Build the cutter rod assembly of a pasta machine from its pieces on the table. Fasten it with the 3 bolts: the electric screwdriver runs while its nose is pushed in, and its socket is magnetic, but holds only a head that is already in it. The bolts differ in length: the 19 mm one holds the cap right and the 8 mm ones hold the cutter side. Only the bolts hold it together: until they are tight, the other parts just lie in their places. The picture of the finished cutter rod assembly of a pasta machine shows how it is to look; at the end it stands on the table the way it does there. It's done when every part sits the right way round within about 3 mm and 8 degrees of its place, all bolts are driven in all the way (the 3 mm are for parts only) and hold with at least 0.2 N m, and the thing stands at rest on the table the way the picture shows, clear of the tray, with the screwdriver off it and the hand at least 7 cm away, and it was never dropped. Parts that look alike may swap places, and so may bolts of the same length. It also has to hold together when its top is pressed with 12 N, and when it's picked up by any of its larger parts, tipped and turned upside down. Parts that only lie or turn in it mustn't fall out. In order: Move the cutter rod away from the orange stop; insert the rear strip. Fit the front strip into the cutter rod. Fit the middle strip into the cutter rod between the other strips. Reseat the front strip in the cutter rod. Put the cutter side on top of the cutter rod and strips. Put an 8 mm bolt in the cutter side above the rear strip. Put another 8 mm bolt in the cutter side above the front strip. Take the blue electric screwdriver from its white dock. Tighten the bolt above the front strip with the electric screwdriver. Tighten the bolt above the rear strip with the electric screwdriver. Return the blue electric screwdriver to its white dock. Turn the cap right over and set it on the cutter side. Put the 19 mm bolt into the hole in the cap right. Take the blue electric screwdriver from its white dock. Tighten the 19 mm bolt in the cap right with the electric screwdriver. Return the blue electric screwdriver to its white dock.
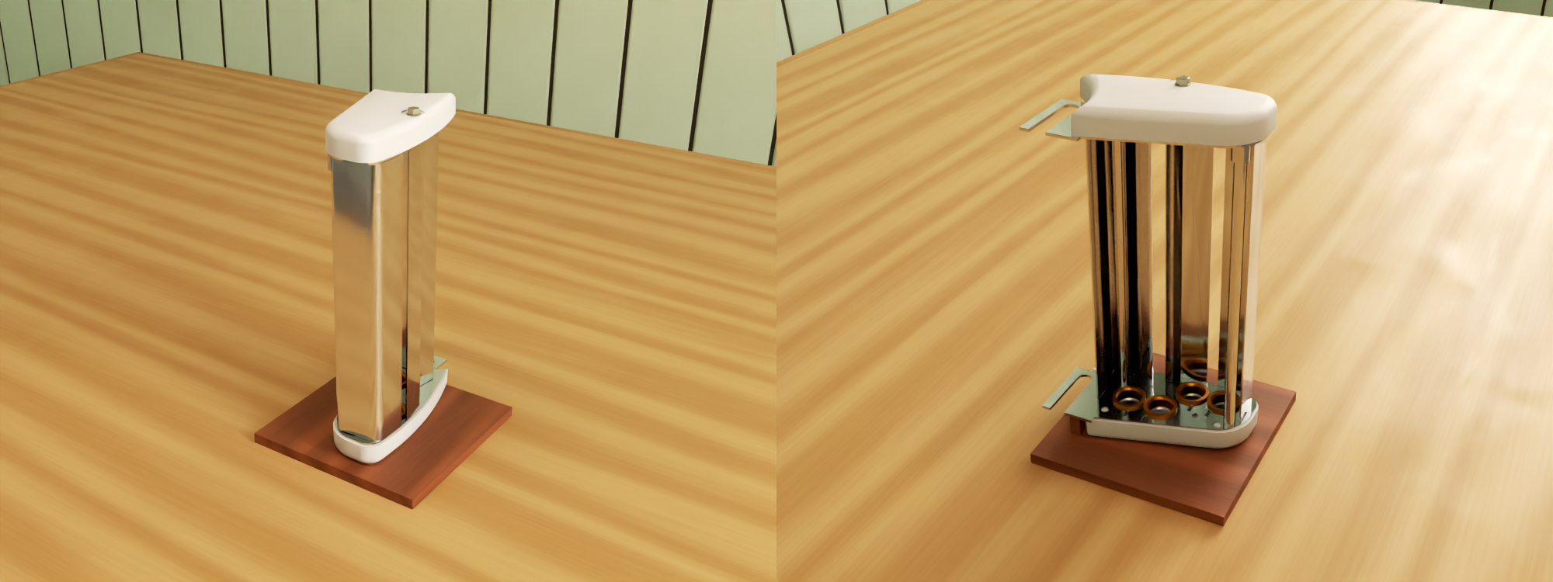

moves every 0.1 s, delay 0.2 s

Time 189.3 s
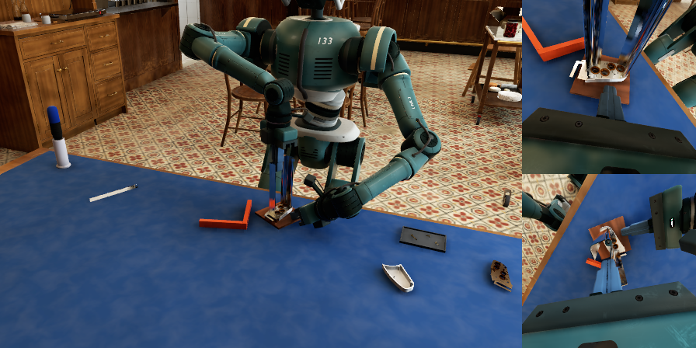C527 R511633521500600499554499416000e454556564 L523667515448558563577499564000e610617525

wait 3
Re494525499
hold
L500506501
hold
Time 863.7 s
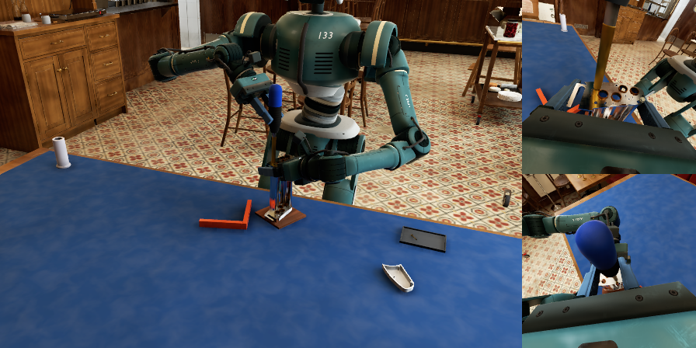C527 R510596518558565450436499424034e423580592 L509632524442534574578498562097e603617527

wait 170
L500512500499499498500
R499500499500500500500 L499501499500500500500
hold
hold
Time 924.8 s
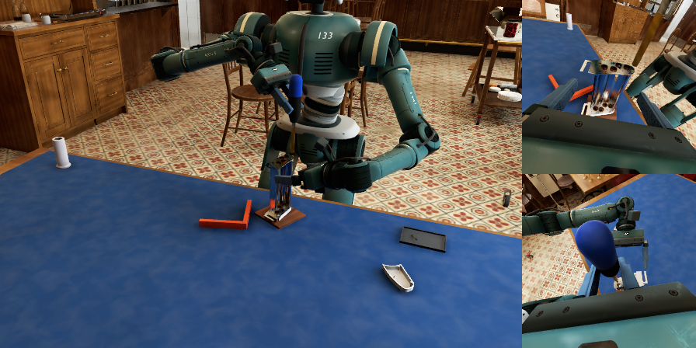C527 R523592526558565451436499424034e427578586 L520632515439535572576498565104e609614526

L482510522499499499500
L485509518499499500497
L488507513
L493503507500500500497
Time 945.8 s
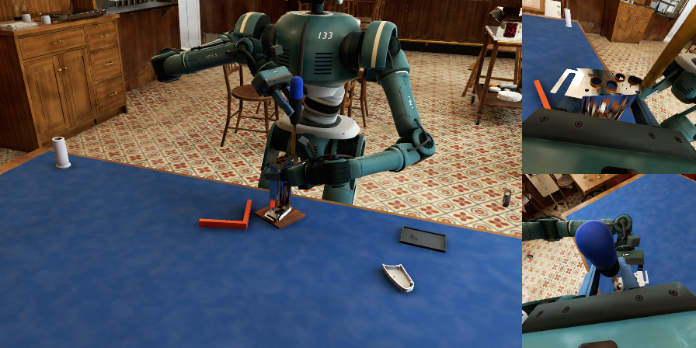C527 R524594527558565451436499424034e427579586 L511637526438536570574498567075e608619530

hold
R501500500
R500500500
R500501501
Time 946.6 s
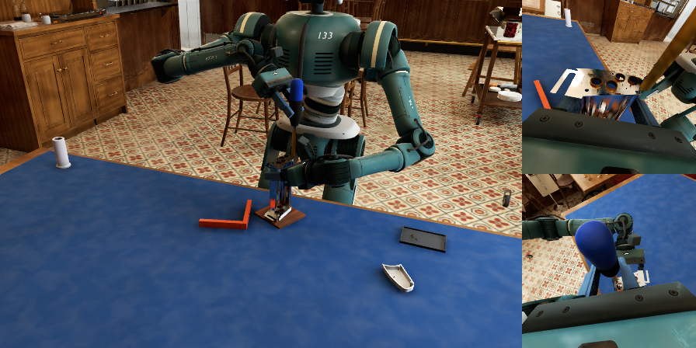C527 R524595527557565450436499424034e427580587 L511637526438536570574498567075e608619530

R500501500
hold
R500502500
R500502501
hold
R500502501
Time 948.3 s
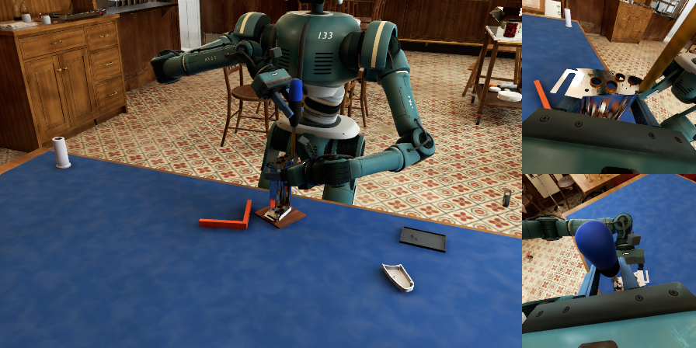C527 R524595527558564450436499423034e427580588 L511637526438536570574498567075e608619530

hold
hold
hold
hold
hold
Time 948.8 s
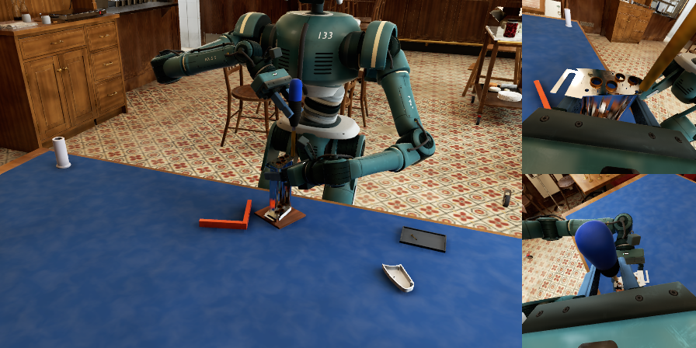C527 R524595527558564450436499423034e427580588 L511637526438536570574498567075e608619530

hold
hold
hold
hold
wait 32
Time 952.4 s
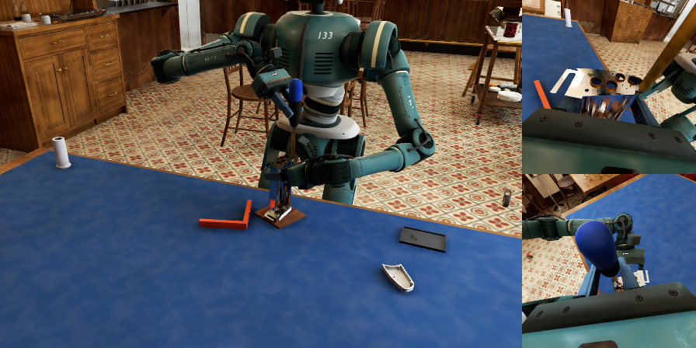C527 R524595527558564450436499423034e427580588 L511637526438536570574498567075e608619530

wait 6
R500503501
R500504501
R500505501
R500506500
R500506500
R500506500
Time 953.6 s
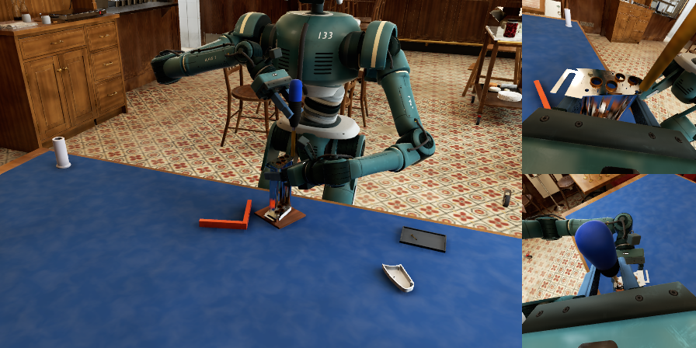C527 R524596527558564450436498424034e427581588 L511637526438536570574498567075e608619530

hold
R500504500
R500501500
R500500500
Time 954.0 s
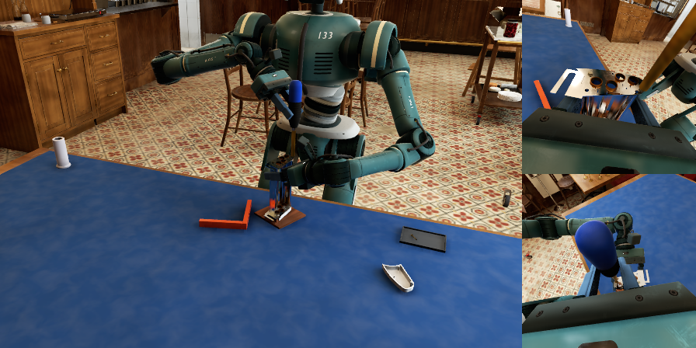C527 R524596527558564450436498423034e427581588 L511637526438536570574498567075e608619530

R500501500
R500501500
hold
hold
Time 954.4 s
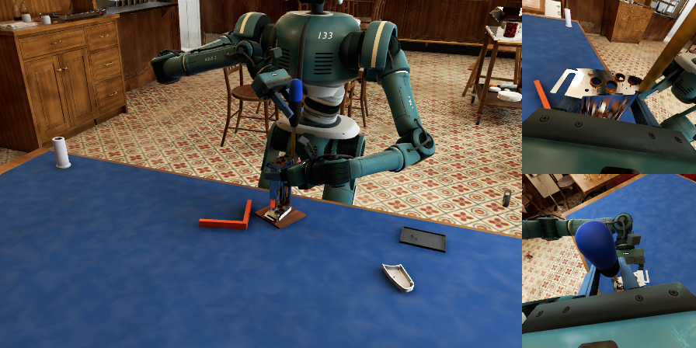C527 R524595527558564450436499423034e427580587 L511637526438536570574498567075e608619530

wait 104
R501501500
R501500499
R501499499
R501498500
R501496500
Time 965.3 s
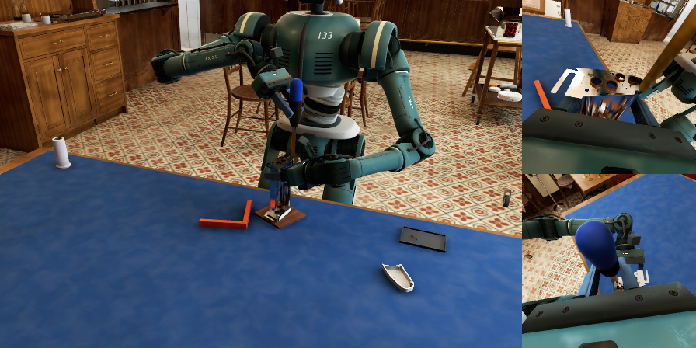C527 R524595527558565451436499424034e427580587 L511637526438536570574498567075e608619530

R501495500
R500495499
R501496498
R503497497
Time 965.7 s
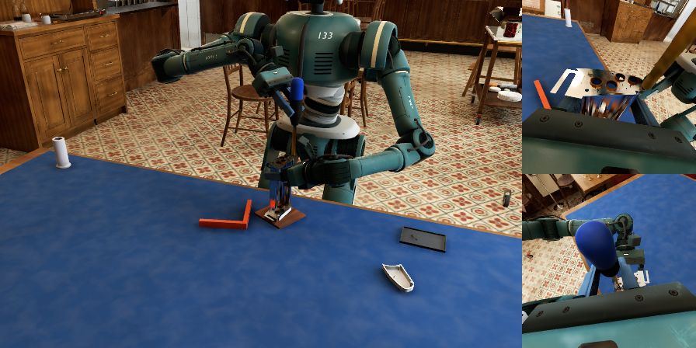C527 R524594527558565451436499424034e427579586 L511637526438536570574498567075e608619530

R504498496
R504498496
hold
hold
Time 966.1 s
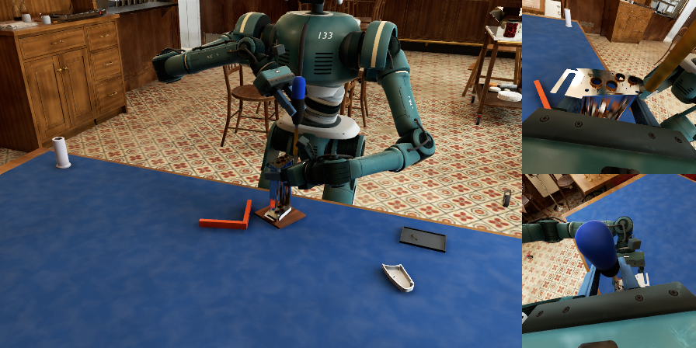C527 R526593525558565451436499423034e429579584 L511637526438536570574498567075e608619530

R500500500
hold
hold
hold
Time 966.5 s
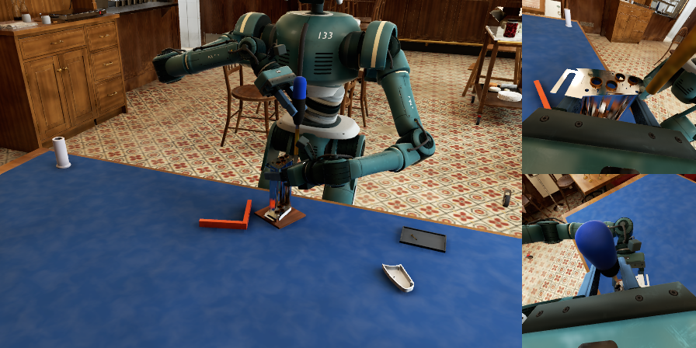C527 R526593525558565451436499424034e429579584 L511637526438536570574498567075e608619530

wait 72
R500500501
R500502501
R500503501
R500503501
R500503500
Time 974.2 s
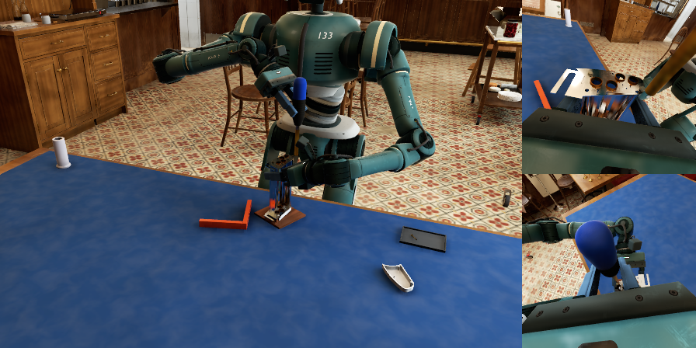C527 R526594525558565450436499424034e429580584 L511637526438536570574498567075e608619530

R500502500
R500501500
hold
R500500501
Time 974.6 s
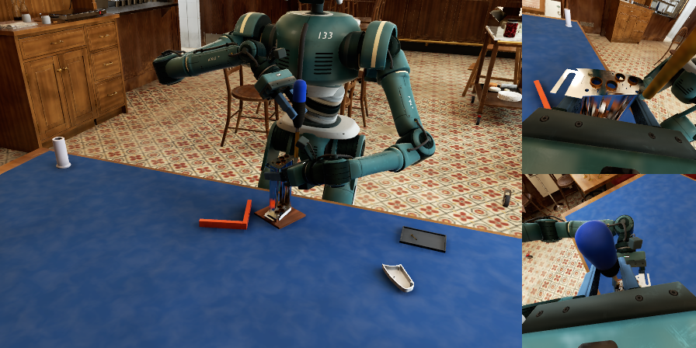C527 R526595525558565451436499424034e429580584 L511637526438536570574498567075e608619530

R499500501
hold
R499499501
R499499501
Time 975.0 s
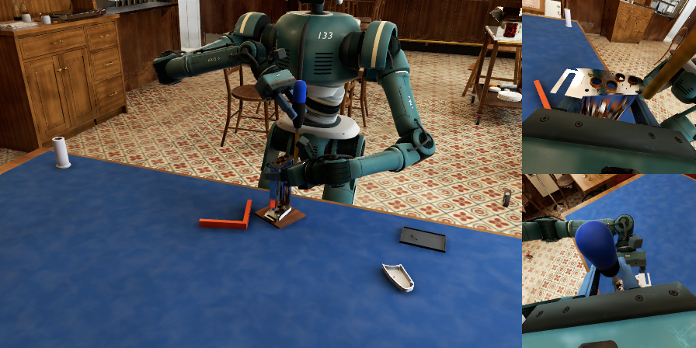C527 R526596525558565451436499424034e429580585 L511637526438536570574498567075e608619530

hold
R499499500
hold
R499499501
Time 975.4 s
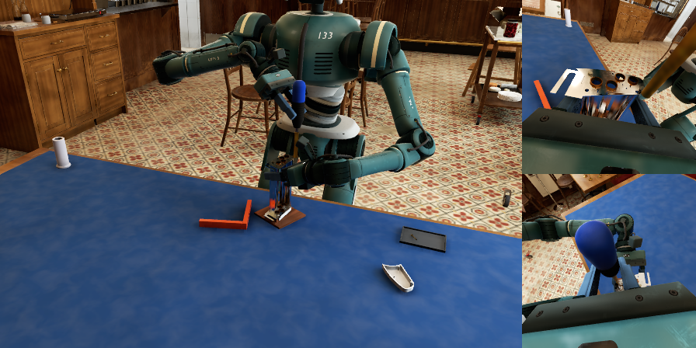C527 R525596526558565451436499423034e429580585 L511637526438536570574498567075e608619530

hold
hold
hold
R499499500
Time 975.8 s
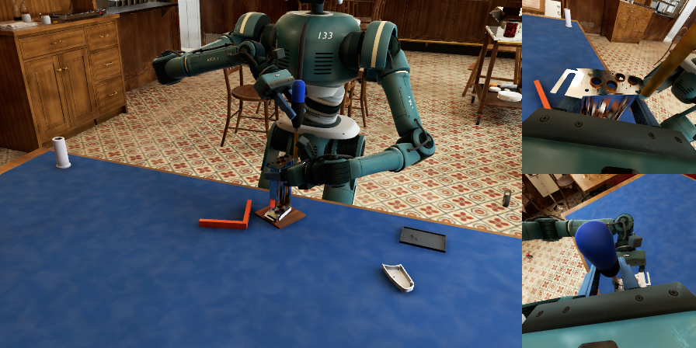C527 R525596526558565450436499424034e428581585 L511637526438536570574498567075e608619530

Re499496501
hold
hold
hold
hold
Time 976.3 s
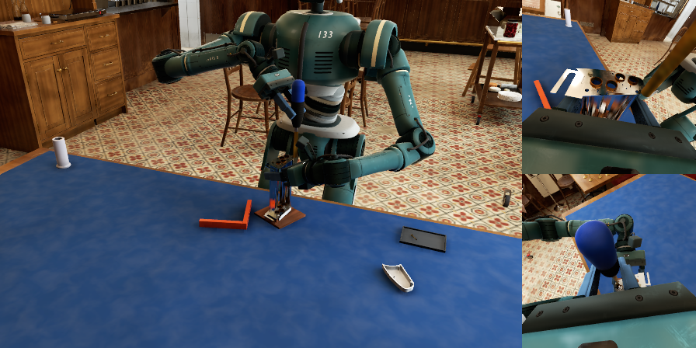C527 R525596526558565450436499423034e428580586 L511637526438536570574498567075e607619530

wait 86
R500499500
R501499500
hold
R501498500
hold
R501497500
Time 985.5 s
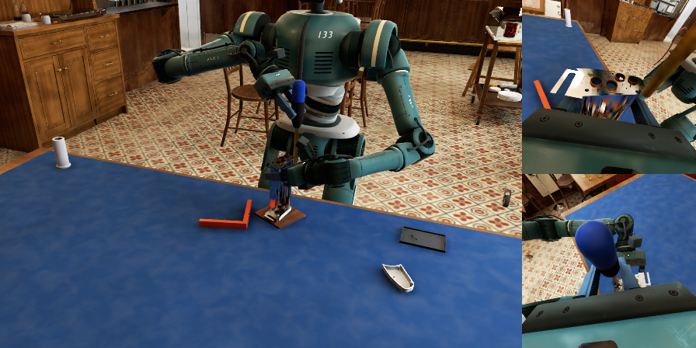C527 R525596526558565451436499424034e428579585 L511637526438536570574498567075e607619530

R500496500
R500494500
R498495501
R497495502
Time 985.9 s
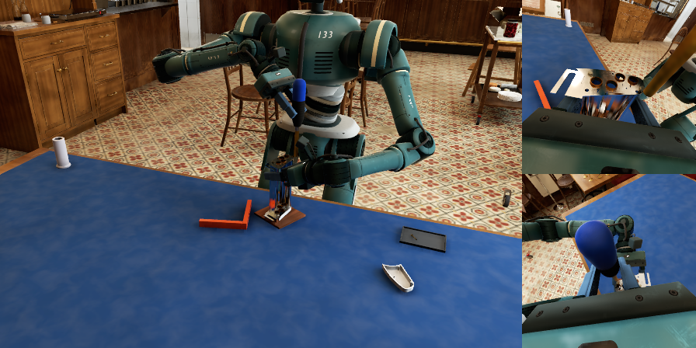C527 R526594525558565451436499424034e429579585 L511637526438536570574498567075e607619530

R496496503
R496497503
R497499502
hold
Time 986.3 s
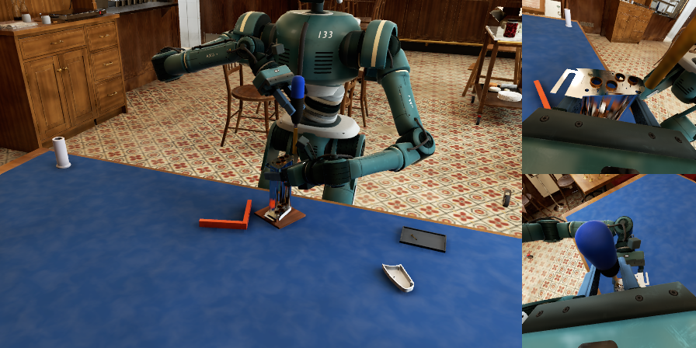C527 R524593526558565451436499424034e427578586 L511637526438536570574498567075e607619530

hold
hold
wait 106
R501499499501500501500
R503499496503500503500
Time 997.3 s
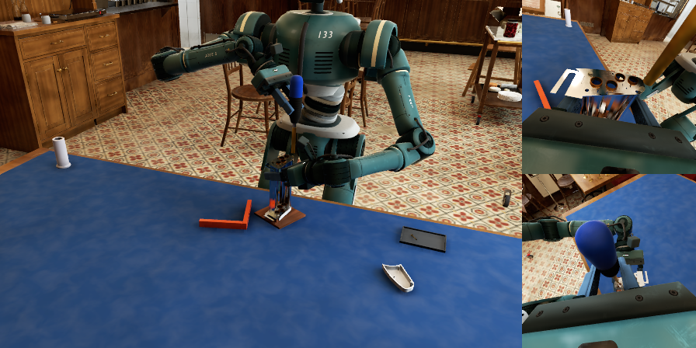C527 R524593527558565451436499424034e427578586 L511637526438536570574498567075e607619530

R505500494504500504500
R506500494505500505500
R506500495505500506500
R506500494505500506500
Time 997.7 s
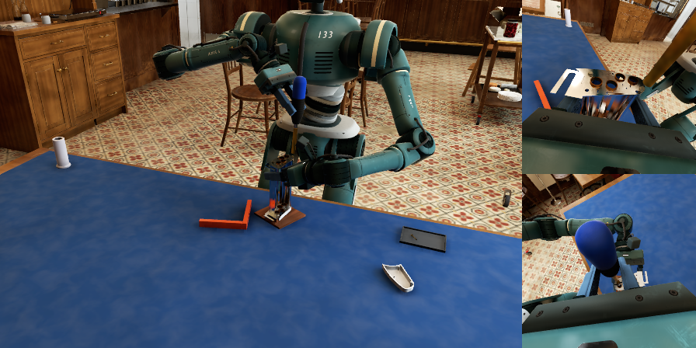C527 R526593525554571455436500423034e431575581 L511637526438536570574498567075e607619530

R506501494505500505500
R506501494504500505500
R505500496504500504500
hold
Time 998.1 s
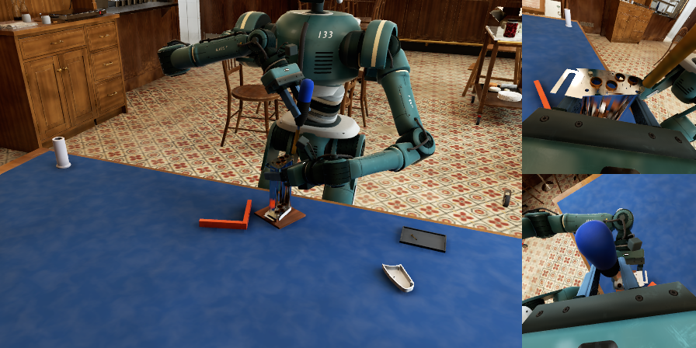C527 R529594522547579461436500423034e436571575 L511637526438536570574498567075e607619530

hold
hold
hold
hold
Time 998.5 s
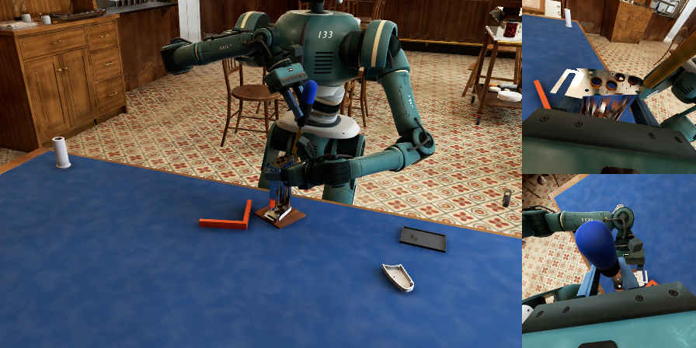C527 R529594521546580462436500424034e438570574 L511637526438536570574498567075e607619530

R500500500
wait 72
R499500501
hold
R499501501
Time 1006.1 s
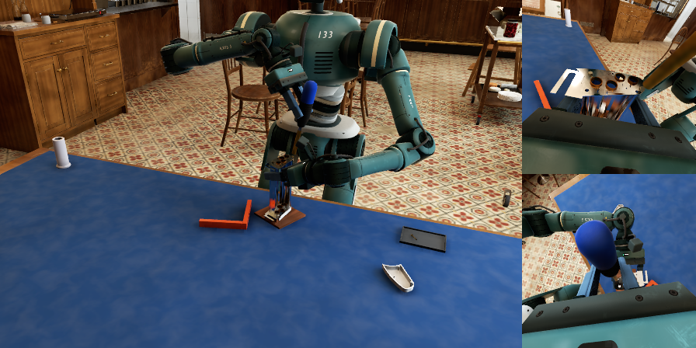C527 R529594521546580462436500424034e438570574 L511637526438536570574498567075e607619530

R499501500
R499501500
R500501500
R500501501
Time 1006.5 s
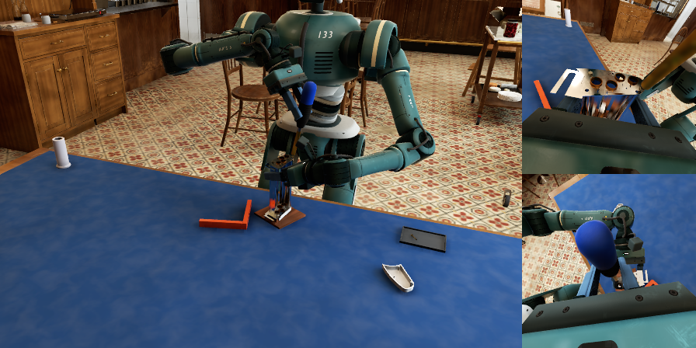C527 R529595522546580462436500424034e437571574 L511637526438536570574498567075e607619530

hold
R499500500
R499501500
hold
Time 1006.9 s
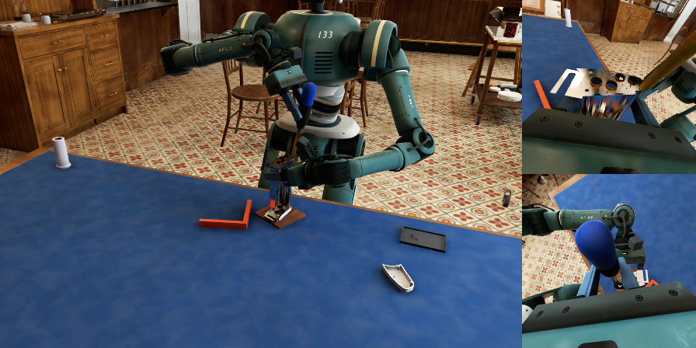C527 R528595522546580462436500424034e437571574 L511637526438536570574498567075e607619530

R500501501
hold
R499501500
hold
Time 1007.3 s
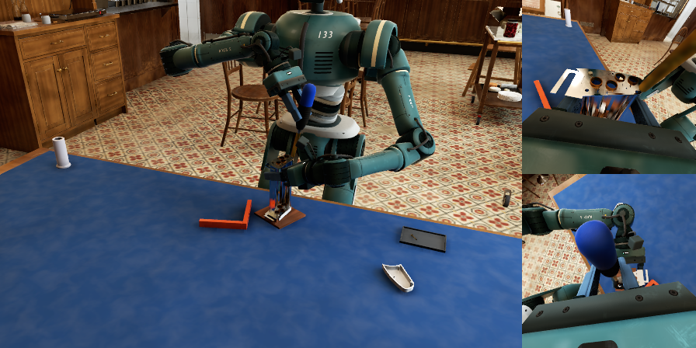C527 R528596522546580462436500424034e437571574 L511637526438536570574498567075e607619530

R500500500
R500500501
hold
R499500500
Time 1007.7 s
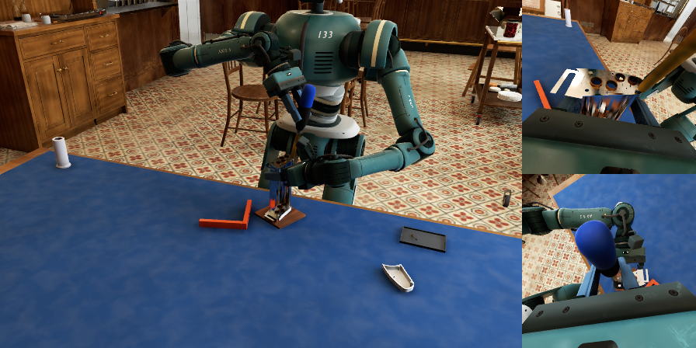C527 R528596522546580462436500424034e437572575 L511637526438536570574498567075e607619530

hold
R500500499500500501500
hold
hold
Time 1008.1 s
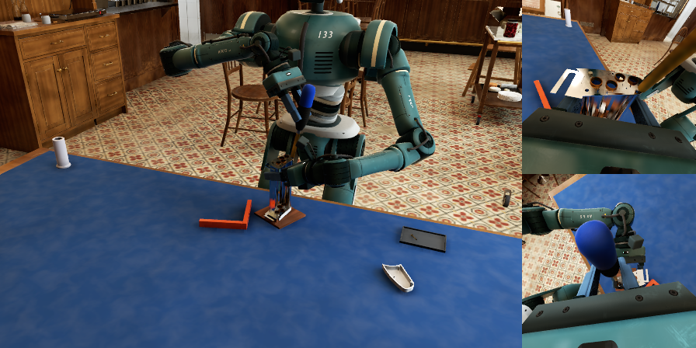C527 R528596522546580462436501424034e437572575 L511637526438536570574498567075e607619530

R500500500
hold
R500500501
hold
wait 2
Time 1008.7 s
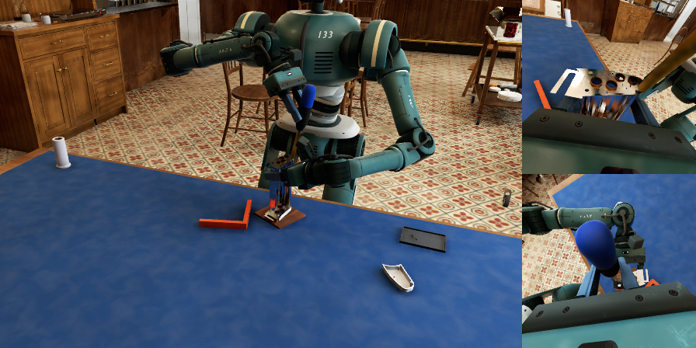C527 R528596522545580462436500424034e437571574 L511637526438536570574498567075e607619530

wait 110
R498499501499500499500
R497499502498500498500
R497499503498500497500
R497499503498500498500
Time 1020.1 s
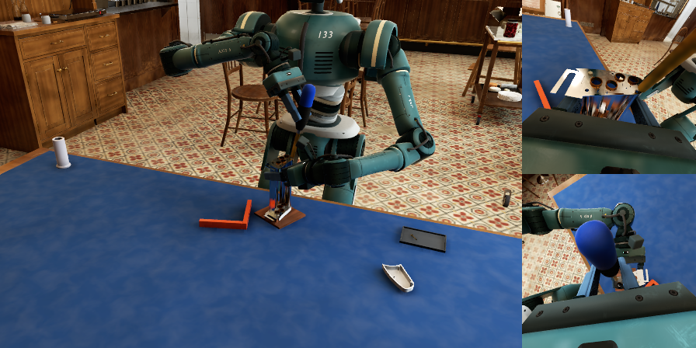C527 R528596523547579460436500424034e436572576 L511637526438536570574498567075e607619530

R497499502498500498500
R497499502498500498500
R497500502498500498500
R497500503498500498500
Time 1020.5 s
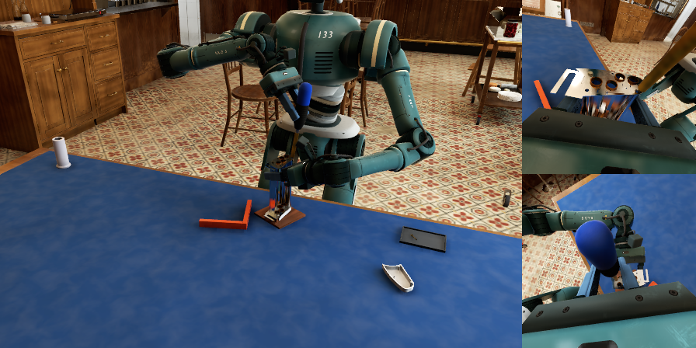C527 R527596523550576458436500423034e433574578 L511637526438536570574498567075e607619530

R497500503498500498500
R497500503498500498500
R497500503498500499500
R498500502499500499500
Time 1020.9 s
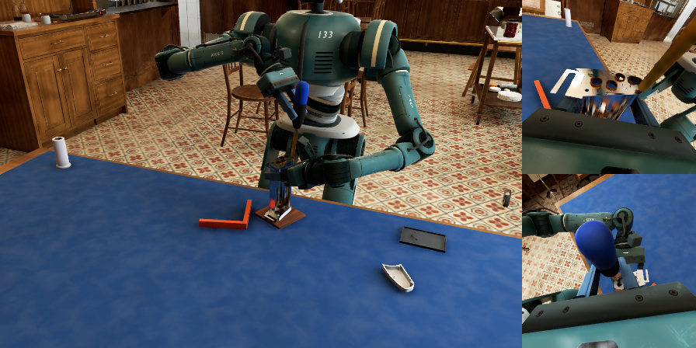C527 R526596525553572455436500423034e431576581 L511637526438536570574498567075e607619530

hold
hold
hold
hold
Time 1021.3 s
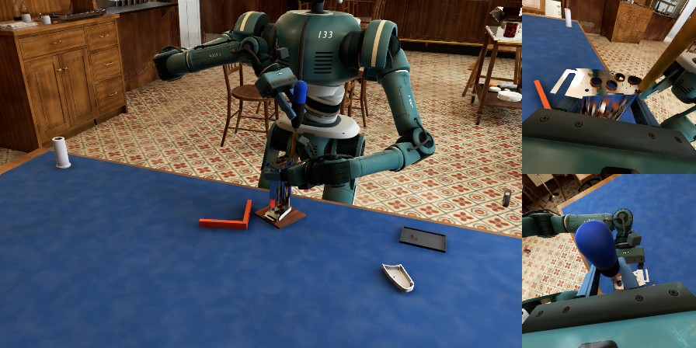C527 R525596525554571454436500423034e430577582 L511637526438536570574498567075e608619530

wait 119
R500502500
R500503500
R500504500
R500505500
hold
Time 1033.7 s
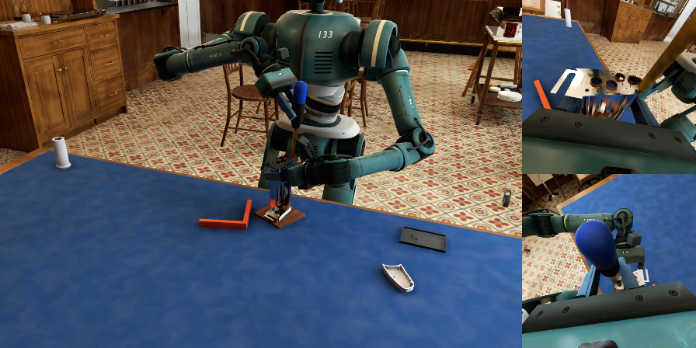C527 R525596525554571454436499423034e430577582 L511637526438536570574498567075e607619530

R500504500
hold
hold
hold
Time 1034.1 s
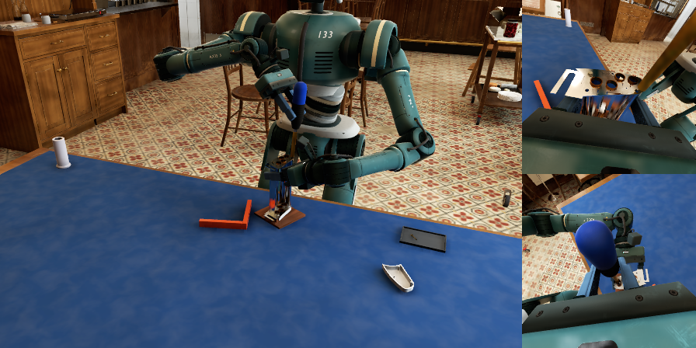C527 R525596525554571454436499423034e430577583 L511637526438536570574498567075e607619530

R500504499
hold
hold
hold
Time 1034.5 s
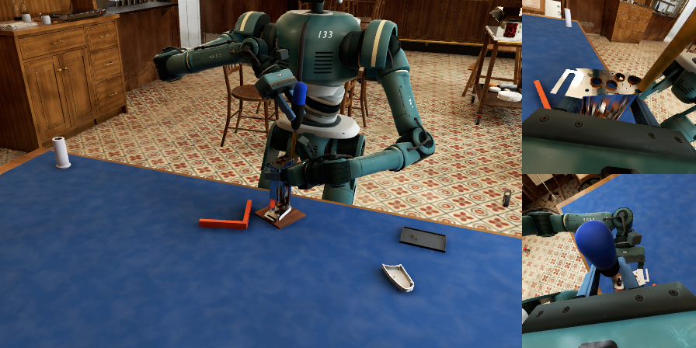C527 R525597525554571455436500423034e430577583 L511637526438536570574498567075e607619530

hold
hold
hold
R501504500
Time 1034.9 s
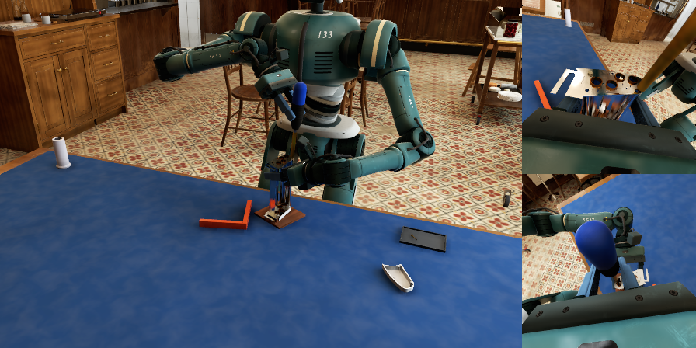C527 R525597525554571455436500423034e430577583 L511637526438536570574498567075e607619530

hold
hold
hold
hold
